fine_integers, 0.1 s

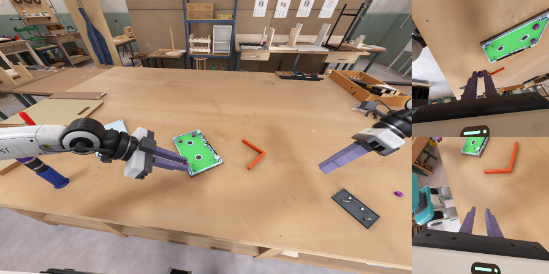R 464 -346 137, -19 57 -80, 72 -48 -51, 29. L 410 120 148, 32 -65 -69, 94 32 13, 18. Base. Camera 151 11 522, 73 9 -68, 13 -99 0
46398,-34629,13749,-22641,-10673,-908,2895,40973,12047,14832,14419,19002,-4578,1826,0,0,0

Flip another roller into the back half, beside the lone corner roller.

46637,-39876,12841,-23583,-12094,-778,2895,42563,11185,12500,14200,20334,-3618,1269,-1,5,2
